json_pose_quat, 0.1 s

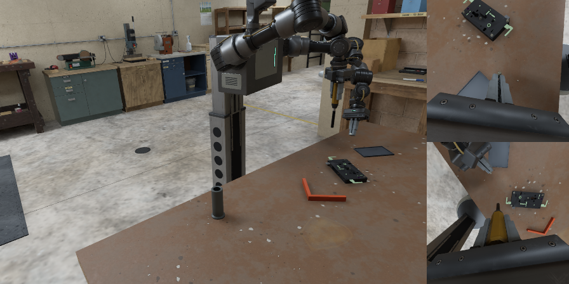R 477 5 296, 2 3 -100, 87 -50 0, 28. L 539 127 93, 9 -54 -83, -94 24 -26, 3. Base. Camera 857 -1283 624, -60 70 -39, 77 63 -5
{"right": {"position": [0.477, 0.005, 0.296], "rotation": [0.008, -0.865, -0.502, -0.015], "gripper": 0.028}, "left": {"position": [0.539, 0.127, 0.093], "rotation": [0.127, 0.561, -0.776, 0.259], "gripper": 0.003}, "base": [0.000, 0.000, 0.000]}

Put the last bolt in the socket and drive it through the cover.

{"right": {"position": [0.467, 0.010, 0.306], "rotation": [0.010, -0.865, -0.501, -0.014], "gripper": 0.000}, "left": {"position": [0.506, 0.104, 0.112], "rotation": [0.224, 0.598, -0.682, 0.356], "gripper": 0.000}}
